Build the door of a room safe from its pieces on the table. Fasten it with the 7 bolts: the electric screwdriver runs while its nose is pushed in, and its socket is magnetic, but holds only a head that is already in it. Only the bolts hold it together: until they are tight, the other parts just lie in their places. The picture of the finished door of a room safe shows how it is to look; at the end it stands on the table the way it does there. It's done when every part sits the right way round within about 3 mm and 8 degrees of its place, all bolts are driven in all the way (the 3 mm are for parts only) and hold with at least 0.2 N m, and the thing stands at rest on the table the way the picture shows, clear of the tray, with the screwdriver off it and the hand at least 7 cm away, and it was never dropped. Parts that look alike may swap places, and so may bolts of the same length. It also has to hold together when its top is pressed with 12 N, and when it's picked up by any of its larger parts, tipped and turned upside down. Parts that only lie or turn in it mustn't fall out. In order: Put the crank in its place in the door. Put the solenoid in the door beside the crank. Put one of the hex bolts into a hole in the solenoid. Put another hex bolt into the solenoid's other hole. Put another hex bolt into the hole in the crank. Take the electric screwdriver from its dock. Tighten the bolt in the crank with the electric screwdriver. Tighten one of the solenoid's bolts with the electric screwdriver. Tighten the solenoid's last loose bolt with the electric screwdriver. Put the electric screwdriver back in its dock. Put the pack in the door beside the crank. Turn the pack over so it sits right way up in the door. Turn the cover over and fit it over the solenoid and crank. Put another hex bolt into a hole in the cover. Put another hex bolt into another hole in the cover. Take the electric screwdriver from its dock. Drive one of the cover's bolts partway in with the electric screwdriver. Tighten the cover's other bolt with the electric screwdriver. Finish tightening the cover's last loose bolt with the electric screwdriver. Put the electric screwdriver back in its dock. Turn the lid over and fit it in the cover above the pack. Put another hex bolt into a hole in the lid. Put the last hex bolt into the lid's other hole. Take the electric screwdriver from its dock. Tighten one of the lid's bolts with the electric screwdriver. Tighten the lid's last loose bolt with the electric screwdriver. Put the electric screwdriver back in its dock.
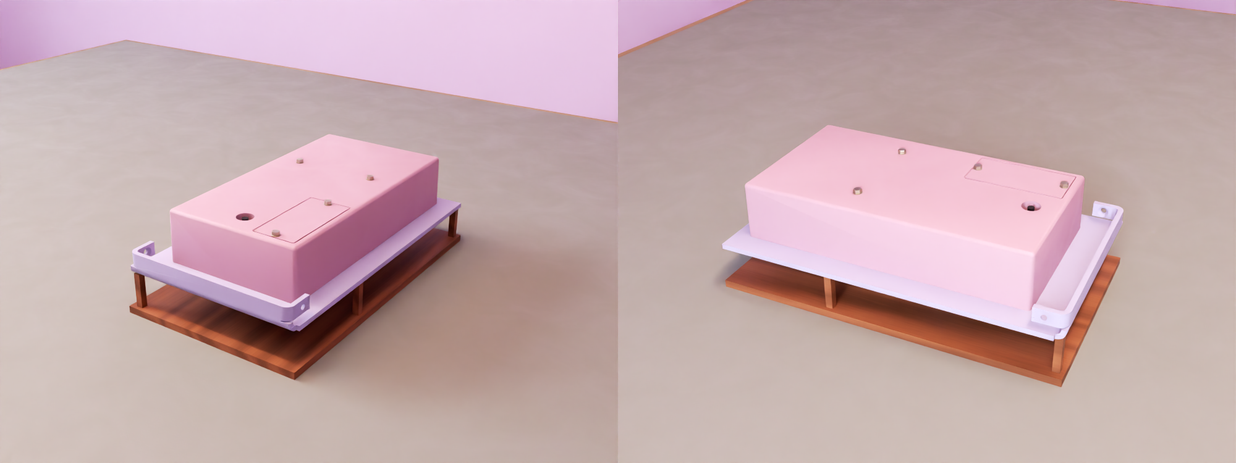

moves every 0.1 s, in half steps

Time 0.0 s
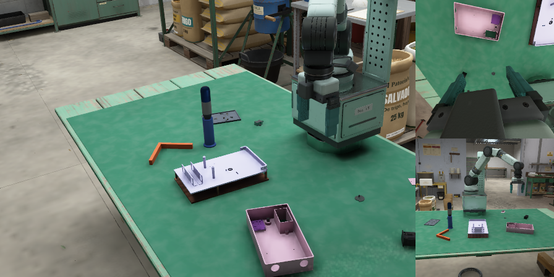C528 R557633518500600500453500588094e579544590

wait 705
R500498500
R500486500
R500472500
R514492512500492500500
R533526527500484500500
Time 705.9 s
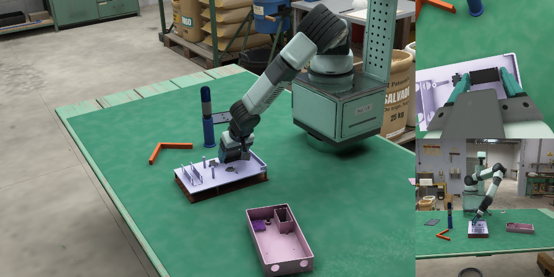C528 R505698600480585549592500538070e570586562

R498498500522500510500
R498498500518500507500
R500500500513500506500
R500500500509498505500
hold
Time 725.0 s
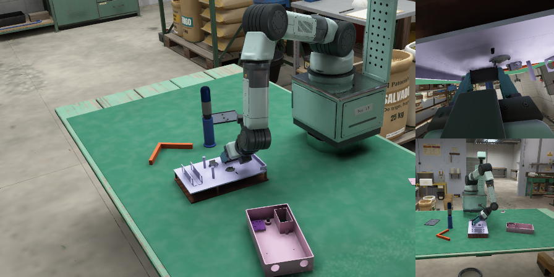C528 R504697601470564570408499461057e534583586

hold
hold
hold
hold
hold
R500502500
hold
R500502500
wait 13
Re526500475
hold
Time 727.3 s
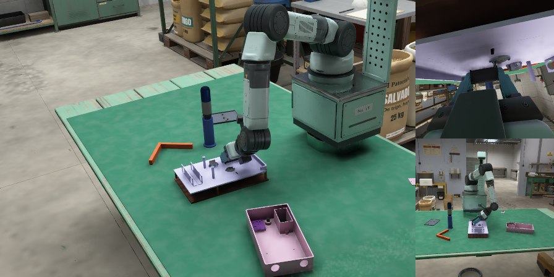C528 R504697601470564571408500461057e536583584

hold
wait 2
R500502500500500500514
R500502500500500500513
hold
hold
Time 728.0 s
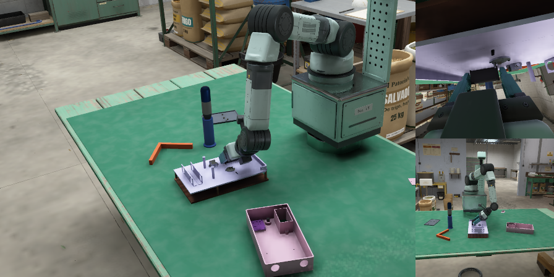C528 R505698600470564571408500461070e537583582

hold
hold
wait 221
R502492498
R503476491
R508466474496502499500
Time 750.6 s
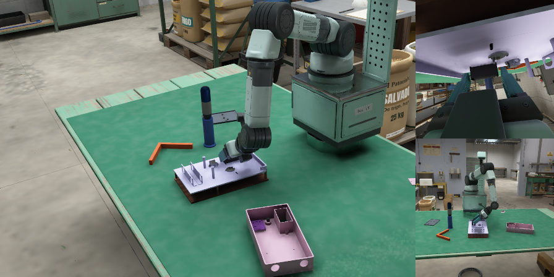C528 R505694599470564570408500461070e538581583

R516464450489504496500
R522472427482506493500
R525486410478508492500
R529498399474508490460
R532502395472508489460
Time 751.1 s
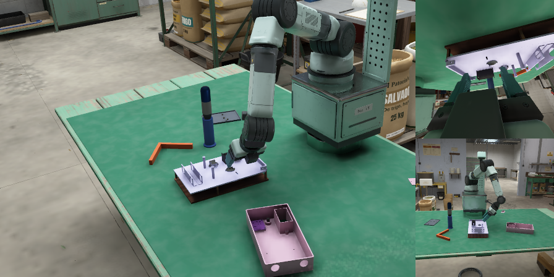C528 R512690577479579558406499467065e540575584

R534500396472510489460
R539500398472510491467
R543502399472508493500
R545504399472508493500
R545502399472508493500
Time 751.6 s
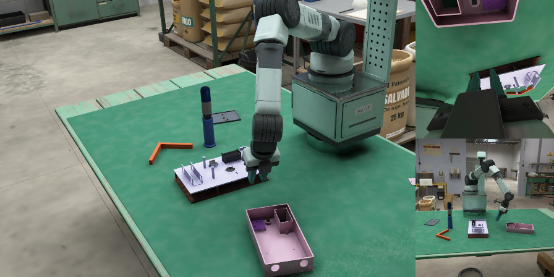C528 R523690549490592538403500475024e542576582

R543498399472508493500
R546498402472508493500e504512489
R550502404472508493500
R553502407475508494500
R553500407475506494500
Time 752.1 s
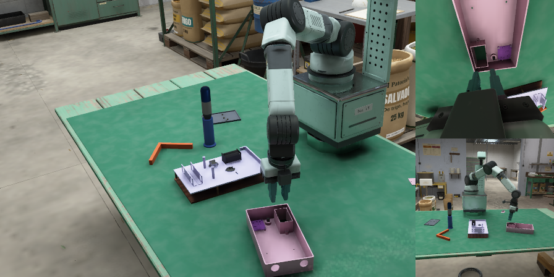C528 R536690523497599515402500482024e545580578

R546500417477506496500
R542502426481506497500
R532506439485504497500
R523518457487504498500
R514526475492502499500
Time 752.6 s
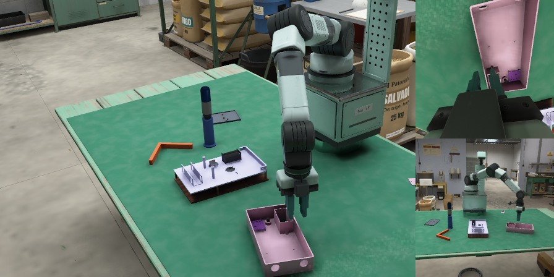C528 R545692507500600501401500486024e549584572

R505526491
R500520498
R498510500
hold
hold
hold
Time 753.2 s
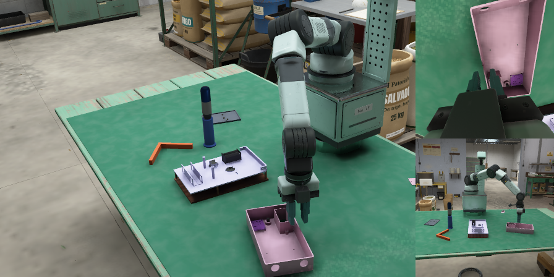C528 R545696507500600500401500486024e549587571

hold
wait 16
R502508500
R502522500
R502532500
R500538500
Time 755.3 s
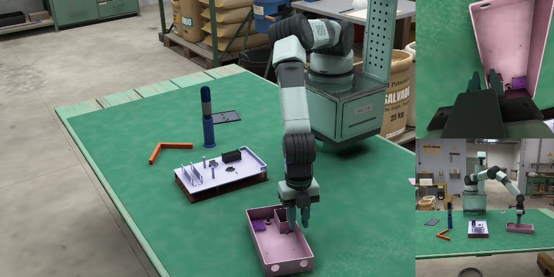C528 R545700506500600500401500486024e549590570

R498536500
R500528502
R500514500
hold
hold
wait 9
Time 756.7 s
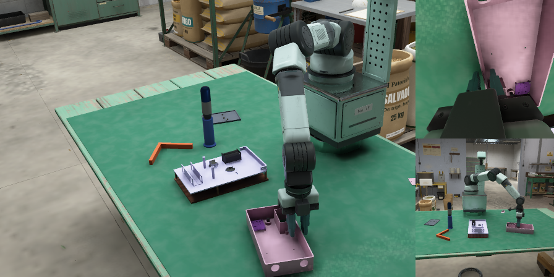C528 R545705507500600500401500486024e549594569

hold
hold
R500502500500500498476
hold
R500500500500500500500
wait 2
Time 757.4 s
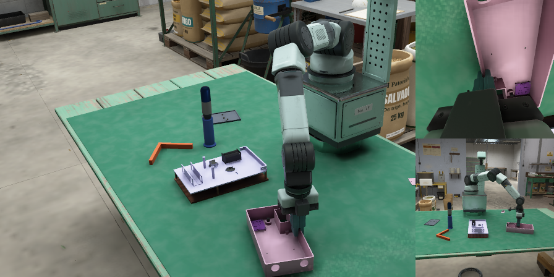C528 R545705507501600500401501486004e549594569

hold
hold
hold
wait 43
R500492500
R500476498
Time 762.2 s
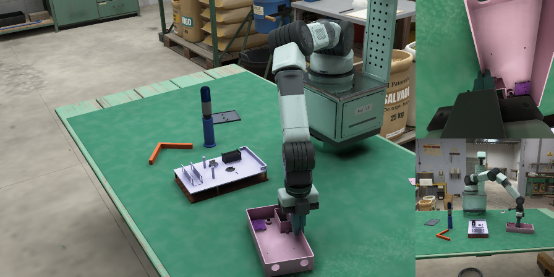C528 R545704507501600500401501486004e549594569

R500456498
R500436502
R502420510501502496500
R506412521503506485500e473448541
R513424538503510471500
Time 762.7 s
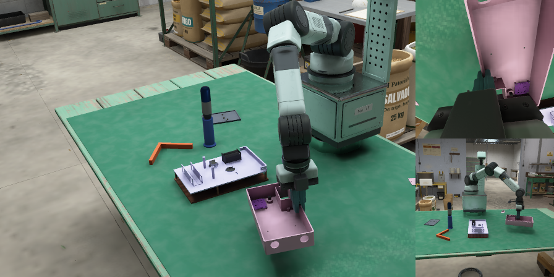C528 R546685510508600501401508489004e547582575

R518448554503514459500
R525468563503516451500
R528476566503518447500
R530478568500518443500
R529482572497520440500
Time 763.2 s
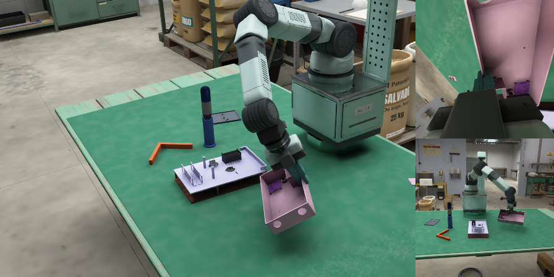C528 R553677527553585497415553504004e528581594

R529486570495520440500
R524488569495520440500
R520490566492520443500
R517494562491518447500
R516496556489516451500
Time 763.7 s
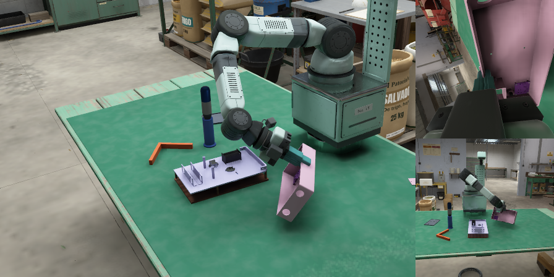C528 R559675544586547480454588510004e509597620

R515498550490514455500
R512500547489514459500
R510504543490512465500
R509504537490510469500
R508504531491508475500
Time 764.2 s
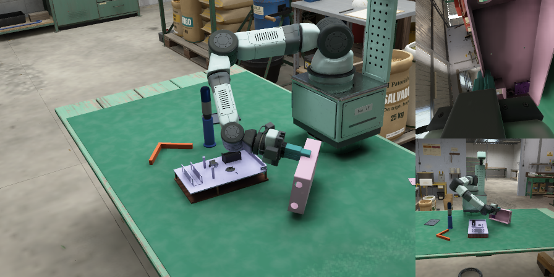C528 R561675556593514466487599505004e504617639

R505506526492508479500
R504510520495506483500
R502514514496504489500
R501518506
R500516502500500498500
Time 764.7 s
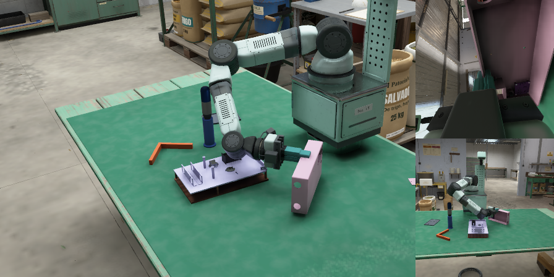C528 R562679559593503462497600501004e504627646

R500508500
hold
hold
R500500500
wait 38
R500502500
R500504500500500498500
R500506500
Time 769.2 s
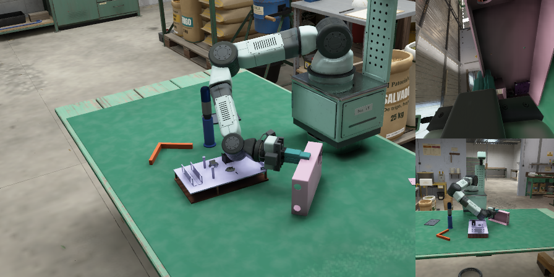C528 R562680559593503462498600501004e504629646

R498506500500500498500
R498504500500500498500
R500504500
hold
R500502500
hold
hold
hold
R500500500
hold
R500502500
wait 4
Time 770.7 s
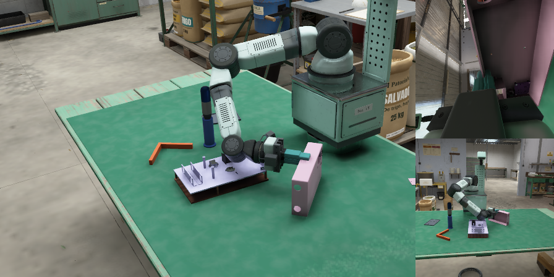C528 R562681560593501462499600501004e505630646

Re497484484
hold
hold
hold
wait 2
R500502500500500500520
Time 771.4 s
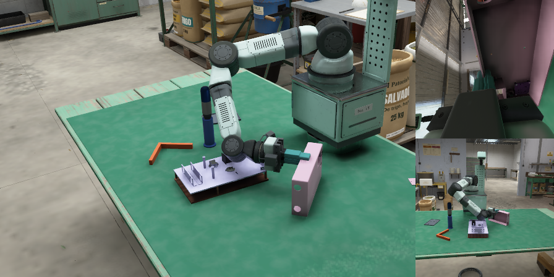C528 R562681560593501462499600501004e504627644

hold
hold
hold
hold
hold
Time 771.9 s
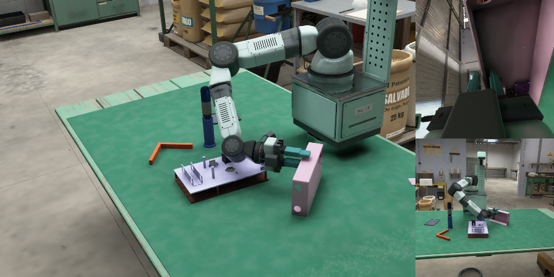C528 R562681560593501462499600501024e504628644

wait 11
R494500503
R479500510
R466498514503500504500
R460496517506500513500
R468492516508500521500
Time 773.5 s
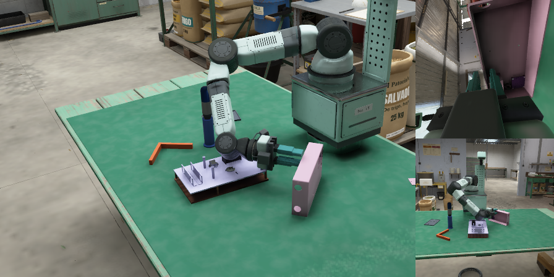C528 R556680562592506462495600503024e504623646

R483490509511500528500
R495490505514500534500
R501490504515500536500
R503490504515500536500
R503488504515498536500
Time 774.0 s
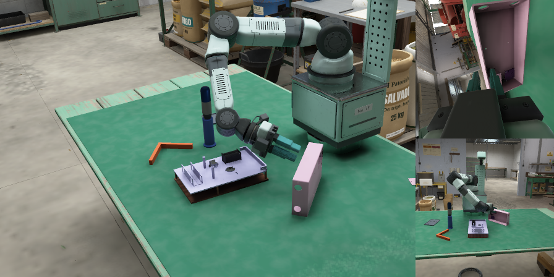C528 R554678564586538465465593515024e505600644

R501486504515500538500
R501484504515500540500
R503484504518500542500
R507486503518500545500
R513488502519498547500
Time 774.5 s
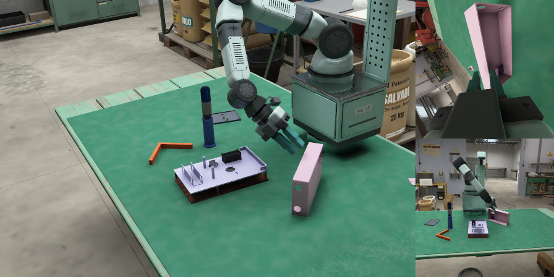C528 R555674565564572474433569527024e516571635

R520494500521498549500
R524498500521500549500
R526498499521500549500
R526496497519500547500
R524498498518500544500e631448424
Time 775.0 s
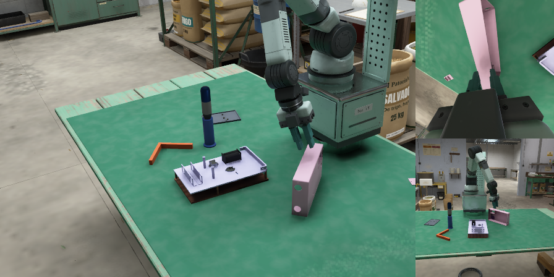C528 R561673565526596490411528536024e547546611

R524498498518500544500e626464431
R524498498518500544500
R524500498518500544500e624490441
R526502497518500545500e612504445
R528504497521500547500
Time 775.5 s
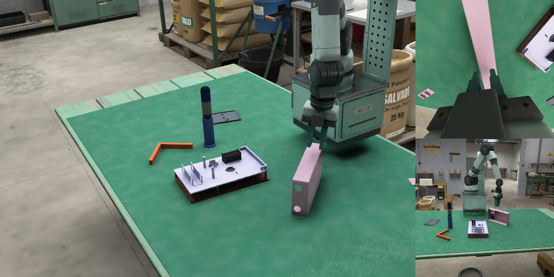C528 R568673564486599506408485537024e579541595

R532504494521500551500
R533504494522500555500
R532506496523500559500
R530508499525498563500e626576441
R521510502525498561500
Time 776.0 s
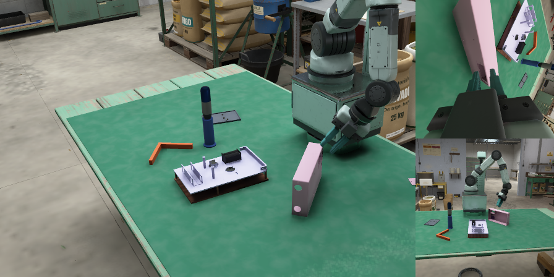C528 R576674563440576524429436529024e611553580

R513516506525500561500
R505520507523500559500
R501520508522500553500
R503520506519500549500
R503516504518500544500
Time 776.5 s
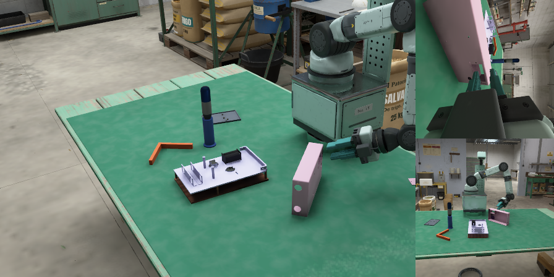C528 R577679565412531536472405512024e633583568

R503514504515500536500
R501512504511500528500
R500508502510500523500
R502506502509498519500
R502504502507498515500
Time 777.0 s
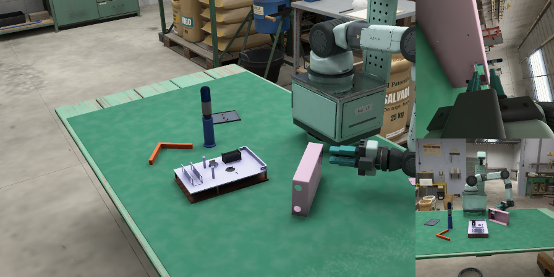C528 R578681565407503538497400501024e639602566

R500504502504500509500
R500502500501500506500
R500500500500500502500
hold
hold
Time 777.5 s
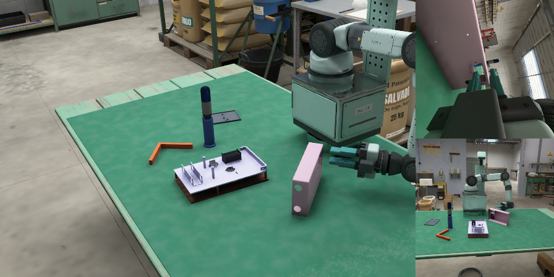C528 R578682566407497537502400499024e640605566

hold
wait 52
R491500504
R475498509
R466498512502500500500
R464498513
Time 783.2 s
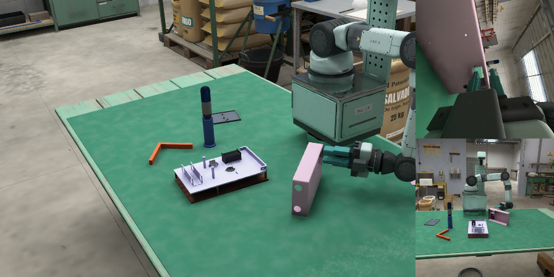C528 R573681568407497537502400498024e639605565

R468498512
R477498508
R487500504
hold
hold
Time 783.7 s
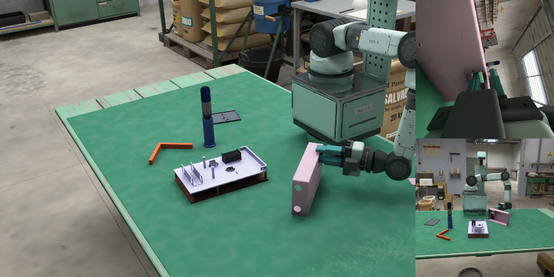C528 R568681569407497537502400498024e637604564

R500500500500502500476
hold
R500500500500500500500
hold
hold
hold
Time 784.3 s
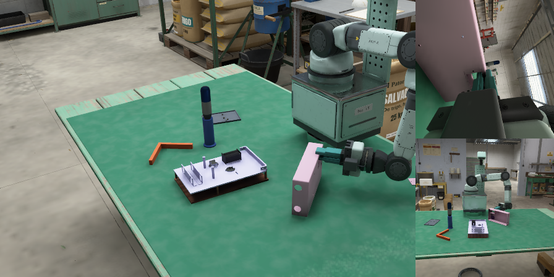C528 R568681569408497538503400499008e637604564

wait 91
R500488500
R498470500499500496500
R484466503496504491500
R467476506491510485500
R453486508488516480500
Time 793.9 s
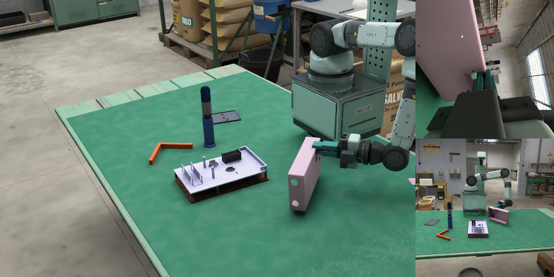C528 R565676570409505541495400501008e633595564

R443494510485518472500
R435498514482520469500
R433498512480520469500
R435498514478520469500
R438498515478520469500
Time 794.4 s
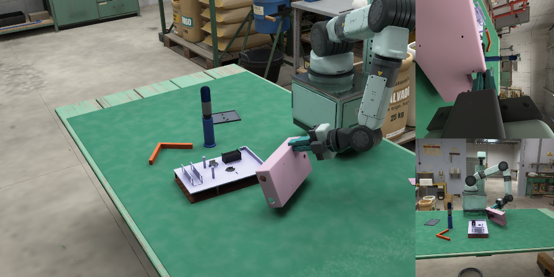C528 R548675573423536553470407520008e612577564

R439498521474520466500
R442498527472520466500
R443498533467520465500
R443498535465520466500
R442498537465520466500
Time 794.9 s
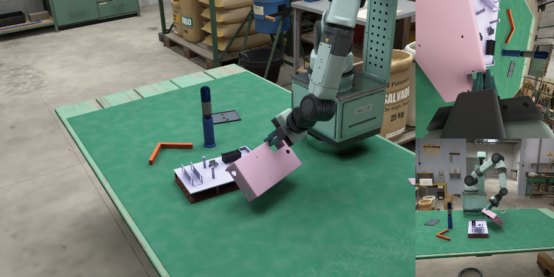C528 R532675581451571550449430550008e585558574

R442496539464522468500
R436494542462522470500
R435494544463522472500
R432492549461524474500
R430492549461524476500
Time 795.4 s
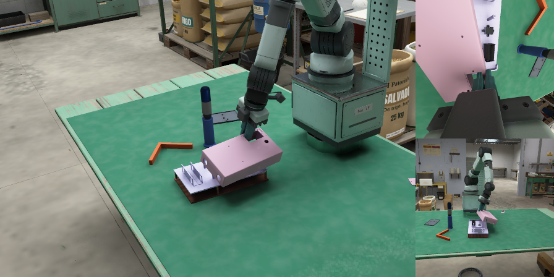C528 R515674592482594528448467579008e557546599

R432492549464524480500e416490610
R439496545469522483500
R451506535474516488500
R466520526480510491500
R482532515489506494500
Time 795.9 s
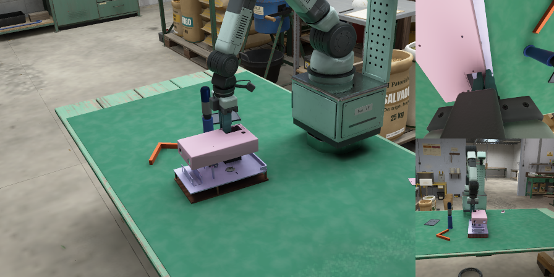C528 R501674602498600505459495591008e539547623

R495542507
R500540500
R500532500
R500518500
hold
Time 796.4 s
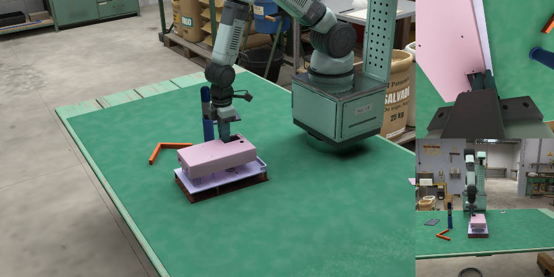C528 R500684604500600502461498592008e533553622

hold
hold
R500498500498500500500
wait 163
R500500498
R498504498
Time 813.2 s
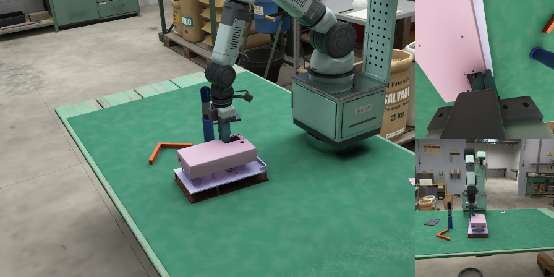C528 R500684603500600501461499592008e532553622

R498506500
R498506500
R498504500
R498504498
R500504500500500498500
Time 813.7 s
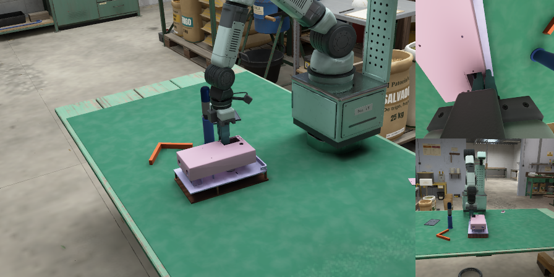C528 R499685603500600501461499592008e531554622

R500504500
hold
hold
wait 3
Re503498493
hold
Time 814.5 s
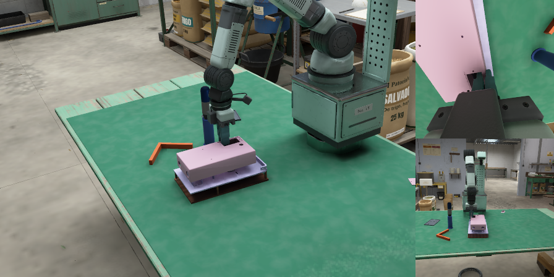C528 R499686603501600501461499592008e531555621

hold
hold
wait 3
R502498500498500502500
hold
hold
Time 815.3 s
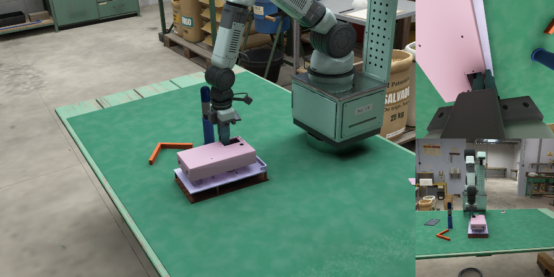C528 R500686603500600501461499592008e532554621

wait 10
R500500498
R500502498
R500502500
R500502500
R500502500
R500502500
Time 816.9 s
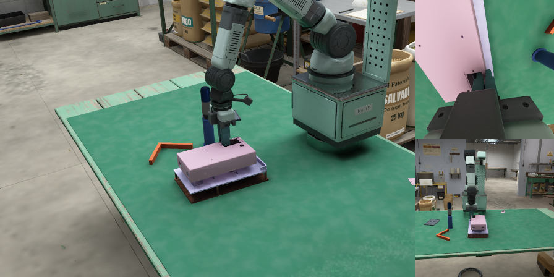C528 R500687603500600501461499592008e531555620

R500502500
R500502500
R500502500
R500502500
R500502500
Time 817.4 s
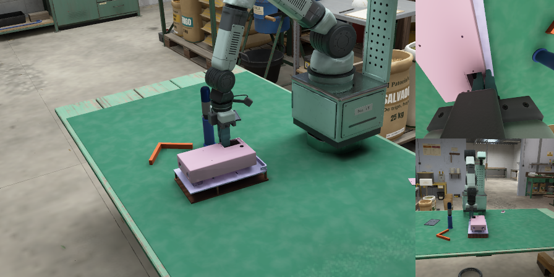C528 R500687603500600501461499592008e531555620

hold
R500502500
hold
R500502500
R500502500
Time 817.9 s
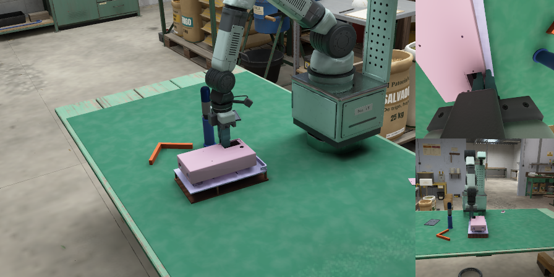C528 R500688603500600501461499592008e530556620

R500502500
R500502500
R500502500
hold
R500500498
